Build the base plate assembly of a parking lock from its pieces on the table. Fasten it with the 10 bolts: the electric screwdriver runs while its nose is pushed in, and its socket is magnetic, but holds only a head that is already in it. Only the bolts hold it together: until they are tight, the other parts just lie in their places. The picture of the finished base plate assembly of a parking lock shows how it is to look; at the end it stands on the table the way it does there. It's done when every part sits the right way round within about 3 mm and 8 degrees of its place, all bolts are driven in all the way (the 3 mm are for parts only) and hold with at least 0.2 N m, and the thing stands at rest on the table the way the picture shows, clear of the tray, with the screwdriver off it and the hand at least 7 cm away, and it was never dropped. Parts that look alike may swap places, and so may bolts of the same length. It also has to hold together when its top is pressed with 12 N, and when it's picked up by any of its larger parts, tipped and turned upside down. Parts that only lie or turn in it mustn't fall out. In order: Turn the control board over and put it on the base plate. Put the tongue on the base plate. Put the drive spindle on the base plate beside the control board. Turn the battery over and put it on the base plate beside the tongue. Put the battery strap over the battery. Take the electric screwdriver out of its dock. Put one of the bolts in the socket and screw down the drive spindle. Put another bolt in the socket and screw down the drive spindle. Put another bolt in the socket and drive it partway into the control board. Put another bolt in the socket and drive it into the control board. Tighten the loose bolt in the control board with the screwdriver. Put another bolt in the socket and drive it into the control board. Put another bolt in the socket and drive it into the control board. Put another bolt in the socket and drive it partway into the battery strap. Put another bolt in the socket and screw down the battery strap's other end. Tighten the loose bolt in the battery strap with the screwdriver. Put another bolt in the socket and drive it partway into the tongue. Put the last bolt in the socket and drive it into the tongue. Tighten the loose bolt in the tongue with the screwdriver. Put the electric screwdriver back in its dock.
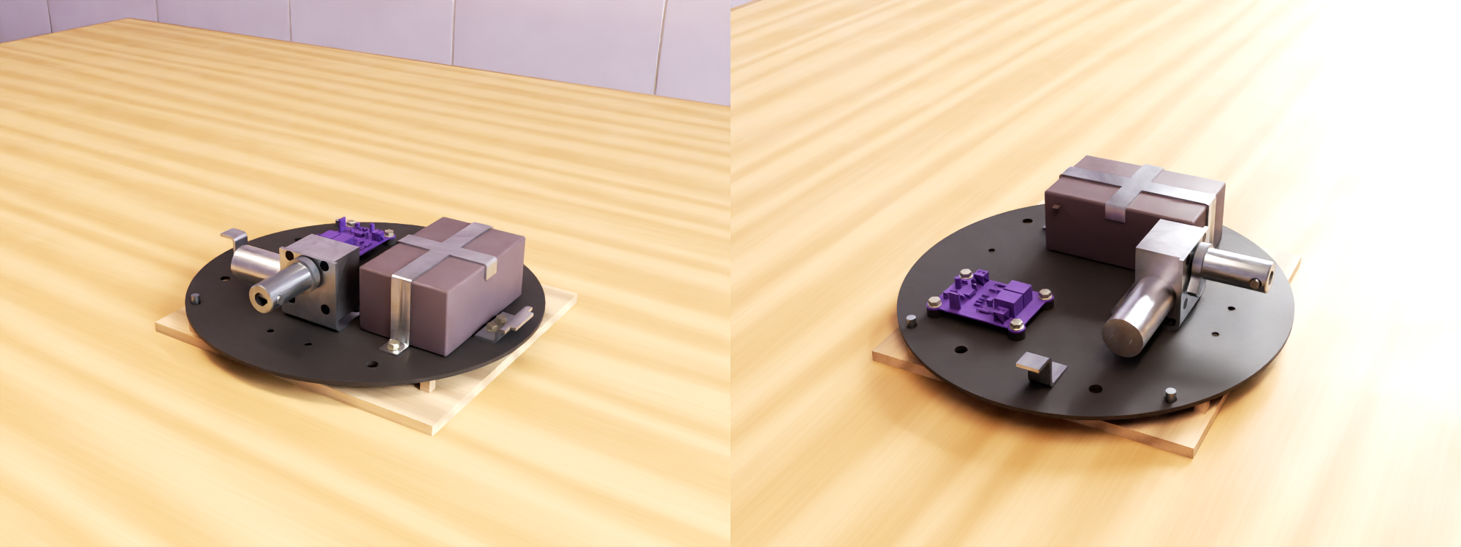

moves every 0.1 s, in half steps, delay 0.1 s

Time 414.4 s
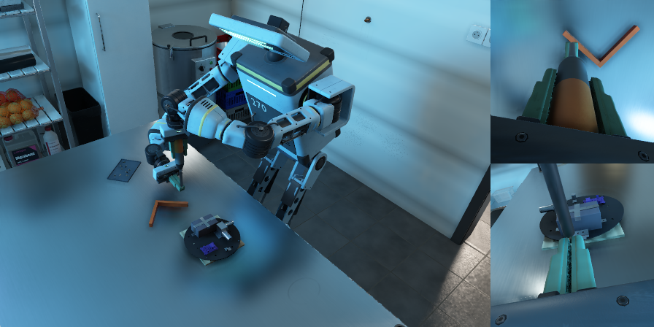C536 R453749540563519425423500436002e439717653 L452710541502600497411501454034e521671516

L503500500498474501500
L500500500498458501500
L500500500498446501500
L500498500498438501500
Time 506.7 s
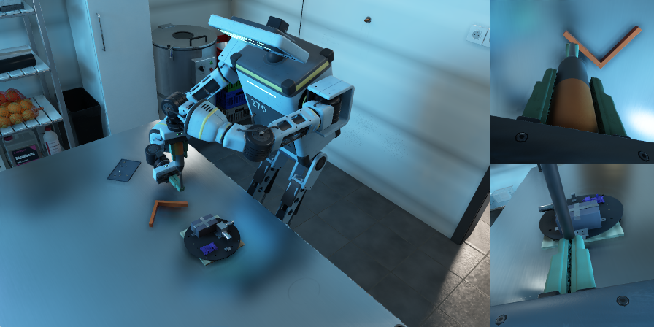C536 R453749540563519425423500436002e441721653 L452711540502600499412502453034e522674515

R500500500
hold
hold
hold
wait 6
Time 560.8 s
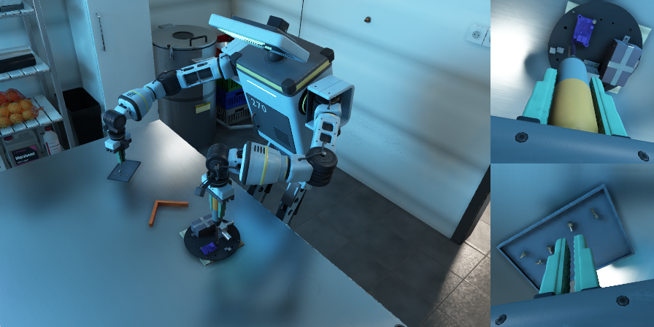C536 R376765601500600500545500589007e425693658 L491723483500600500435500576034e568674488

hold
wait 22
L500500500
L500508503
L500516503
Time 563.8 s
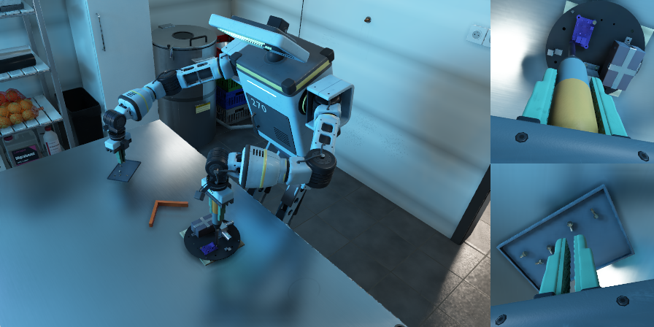C536 R376765601500600500545500589007e425693658 L490729484500600500435500576034e568677488

hold
hold
hold
hold
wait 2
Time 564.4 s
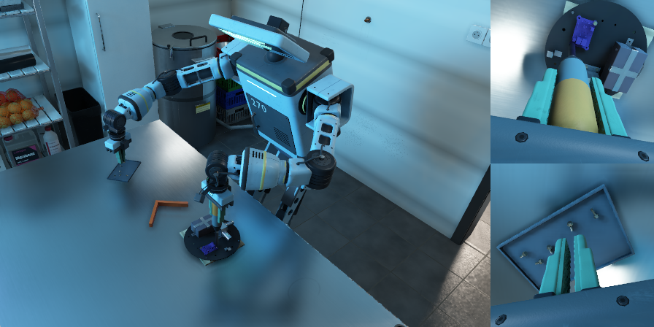C536 R376765601500600500545500589007e425693658 L490730484500600500435500576034e568678488

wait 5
L503498500
L503500500
hold
L500502500
hold
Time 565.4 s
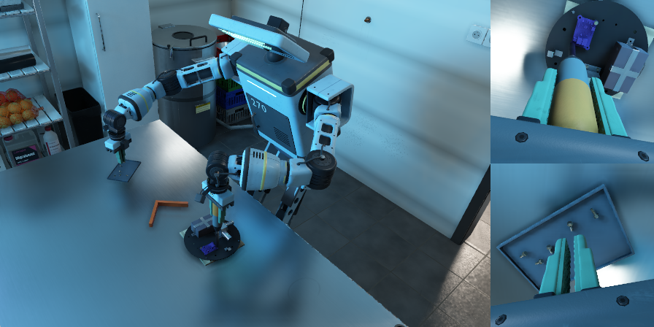C536 R376765601500600500545500589007e425693658 L491730484500600500435500576034e568678488

hold
hold
hold
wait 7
L500496500
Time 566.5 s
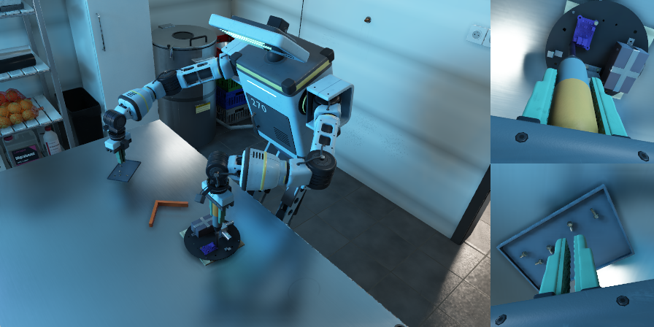C536 R376765601500600500545500589007e425693658 L491731484500600500435500576034e568678488

L497494500
hold
L498498501
L501500502
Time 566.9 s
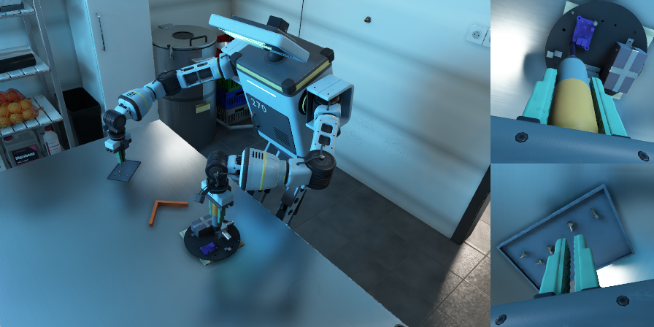C536 R376765600500600500545500589007e425693658 L490730484500600500435500576034e568678488

L501502502
hold
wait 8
L500500500
L500506500
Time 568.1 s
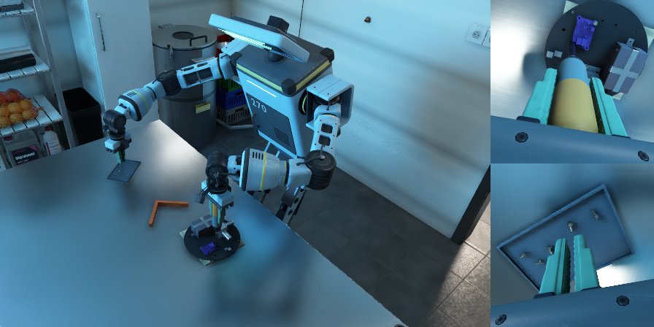C536 R376765601500600500545500589007e425693658 L491731484500600500435500576034e568678488

L500514500
L500518500
L500520500
L500514500
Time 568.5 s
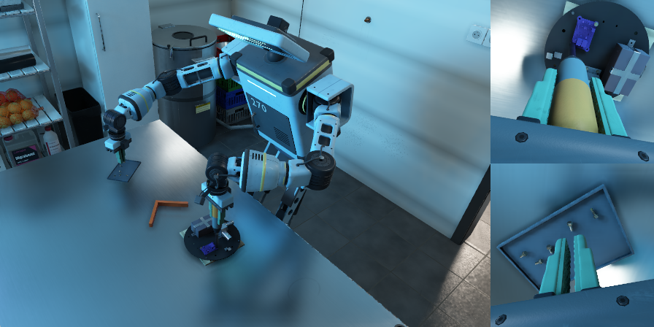C536 R376765601500600500545500589007e425693658 L490733484500600499435500576034e568679488

hold
L500512500
hold
hold
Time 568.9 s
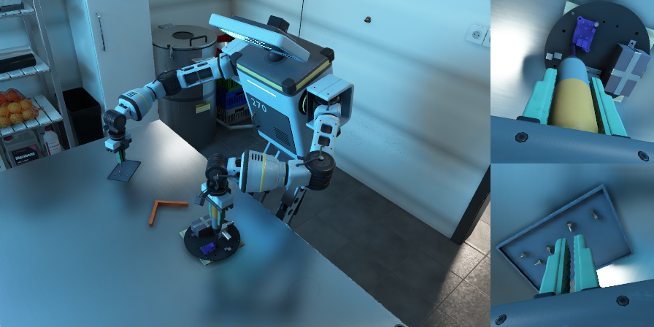C536 R376765601500600500545500589007e425693658 L490733484500600499435500576034e568679488

hold
L500512500
hold
hold
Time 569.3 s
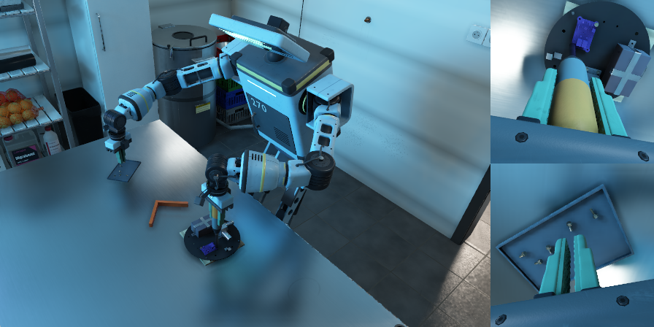C536 R376765601500600500545500589007e425693658 L490733484500600500435500576034e567679488

hold
hold
hold
hold
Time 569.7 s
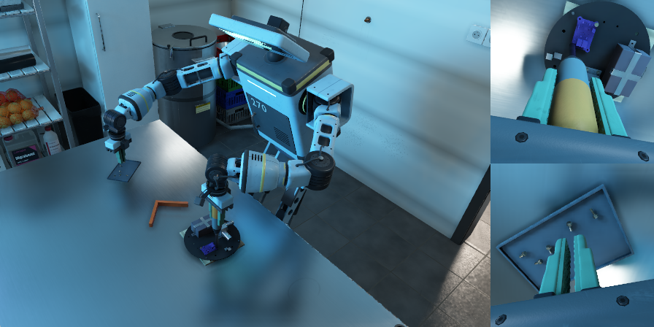C536 R376765601500600500545500589007e425693658 L490733484500600500435500576034e567679488

hold
hold
L500512500
hold
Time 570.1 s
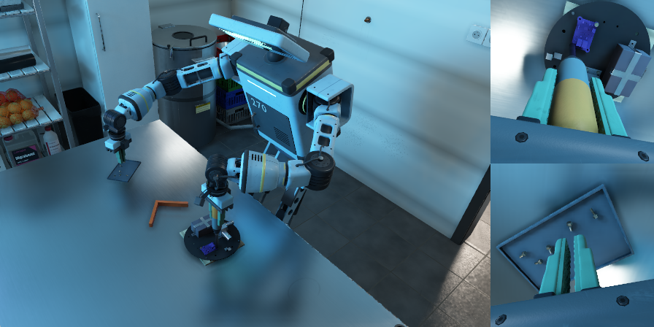C536 R376765601500600500545500589007e425693658 L490733484500600500435500576034e567679488

hold
hold
hold
hold
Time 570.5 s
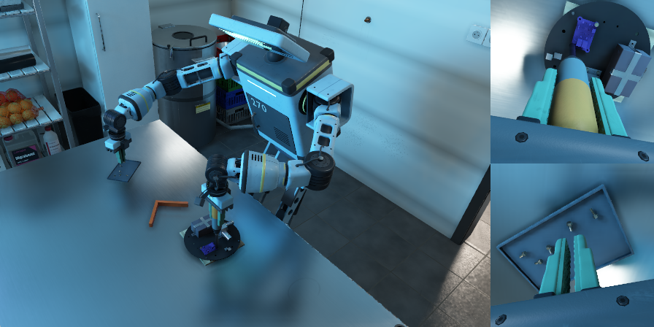C536 R376765601500600500545500589007e425693658 L490733484500600500435500576034e567679488

hold
L500512500
hold
hold
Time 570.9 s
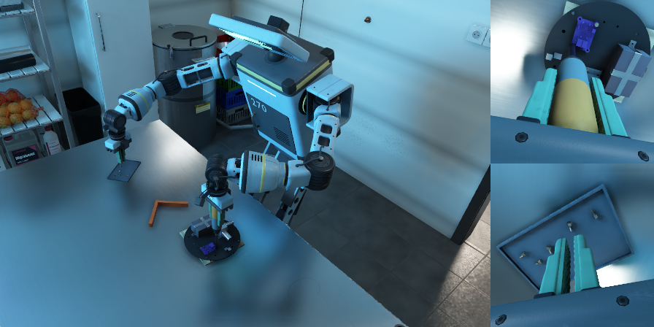C536 R376765601500600500545500589007e425693658 L490734484500600500435500576034e567679488

hold
hold
hold
hold
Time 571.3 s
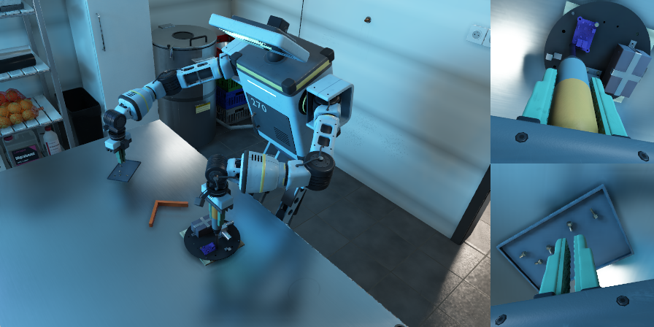C536 R376765601500600500545500589007e425693658 L490734484500600500435500576034e567679488

L501512502
hold
L500512500
hold
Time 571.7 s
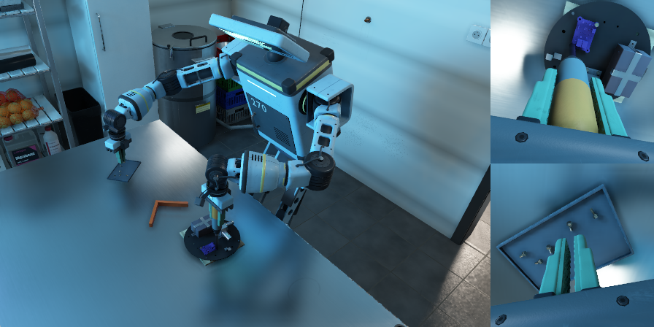C536 R376765601500600500545500589007e425693658 L490734484500600499435500576034e568679488

hold
hold
hold
hold
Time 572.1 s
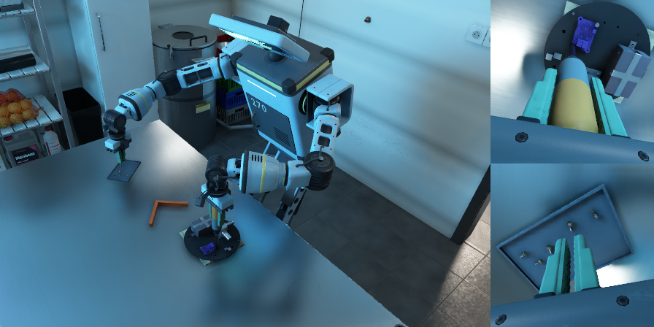C536 R376765601500600500545500589007e425693658 L490734484500600500435500576034e567679488

L500512500500502500500
hold
hold
hold
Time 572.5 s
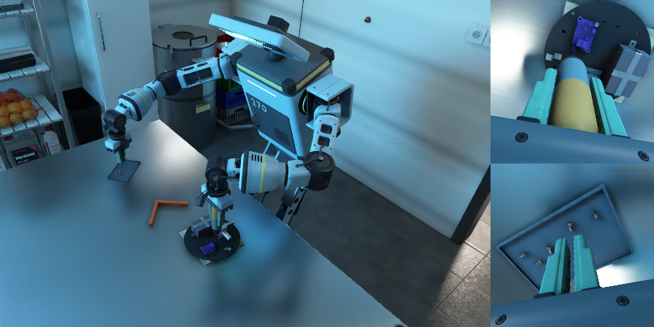C536 R376765601500600500545500589007e425693658 L490734484500600500435500576034e567679488

hold
hold
hold
Le490618530
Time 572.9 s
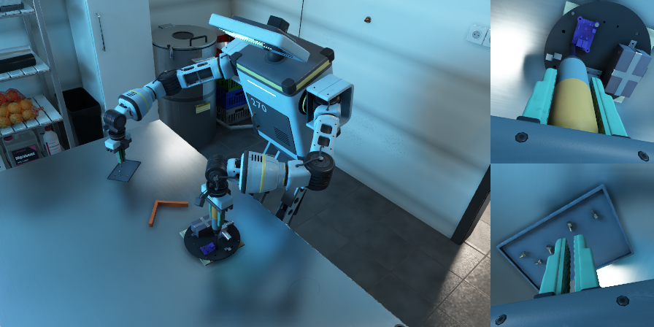C536 R376765601500600500545500589007e425693658 L490734484500600500436500576034e567679488

hold
hold
hold
hold
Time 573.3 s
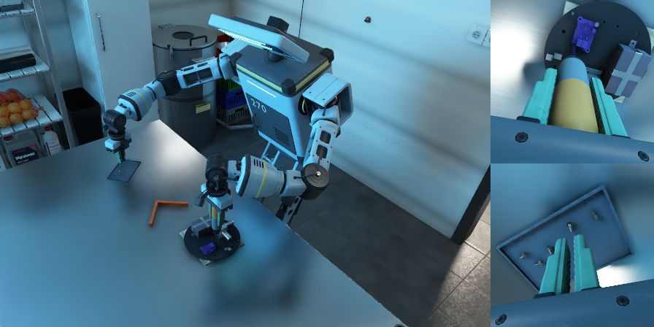C536 R376765601500600500545500589007e425693658 L490734484500600500436500577034e566693492

hold
hold
hold
hold
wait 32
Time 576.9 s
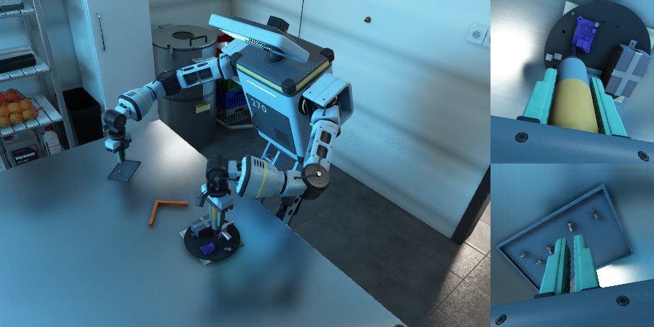C536 R376765601500600500545500589007e425693658 L490734484500600500436500577034e566694492

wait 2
L501508502
L501504502
L501496502
L500488500
L500478500e501478494
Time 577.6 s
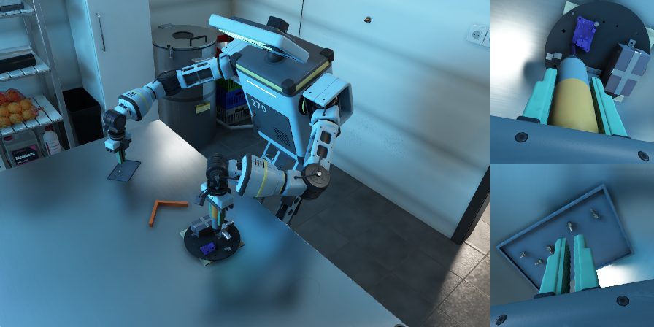C536 R376765601500600500545500589007e425693658 L490733484500600500436500577034e566693492

L494462499500496500500e494464492
L480456497500486500500
L463464498500474500500
L446476495500464500500
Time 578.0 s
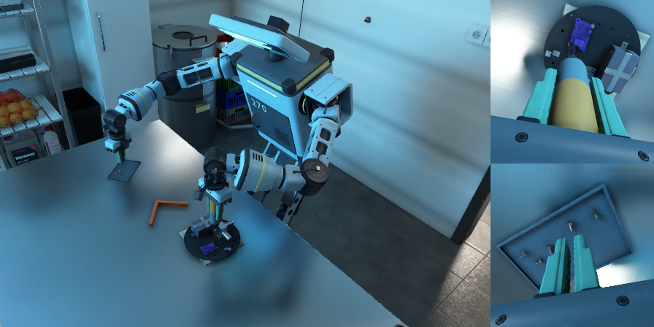C536 R376765601500600500545500589007e425693658 L488726483500600500430500572034e564688491

L442486493500460500500
L456494495500468500500
L474496499498480501500
L490498500
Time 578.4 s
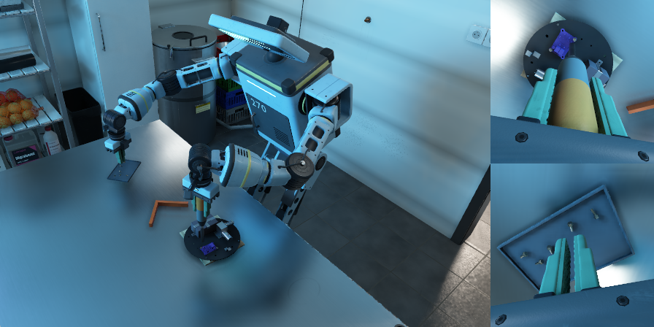C536 R376765601500600500545500589007e425693658 L477723482500600500415500552034e552686494

hold
hold
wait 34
L500502500
L500510500
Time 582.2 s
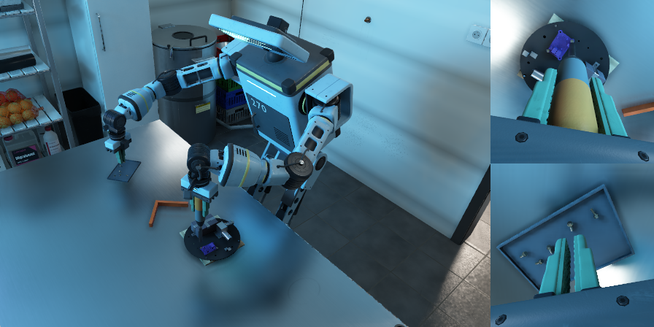C536 R376765601500600500545500589007e425693658 L477723482500600499414500550034e551685495

L500520503
L500528503
L501526502
L500522500
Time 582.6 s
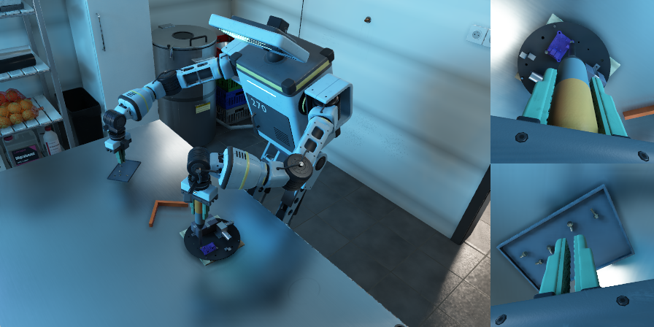C536 R376765601500600500545500589007e425693658 L476728483500600499414500550034e551688495

L500514500
L501508502
L501502502
L500500500
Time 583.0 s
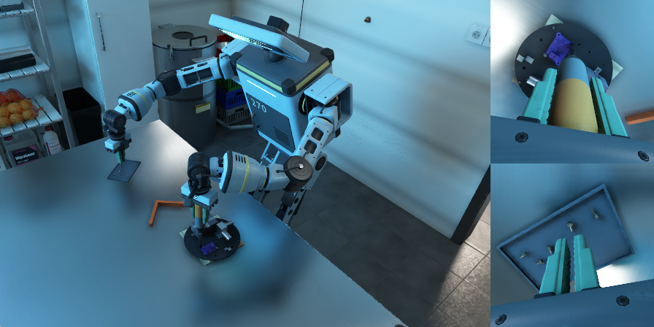C536 R376765600500600500545500589007e425693658 L476732483500600499414500550034e552689496

hold
hold
hold
hold
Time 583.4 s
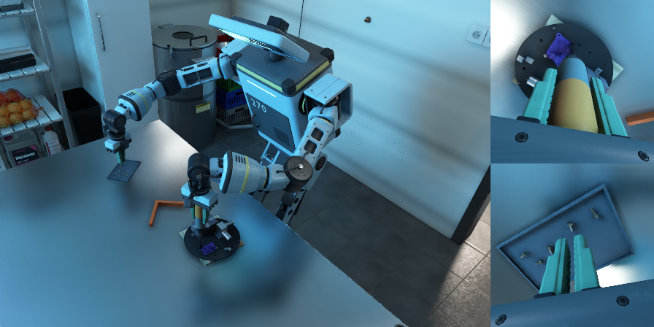C536 R376765601500600500545500589007e425693658 L476732482500600499414500550034e552690496

hold
L498500501
L498504501
L500510500
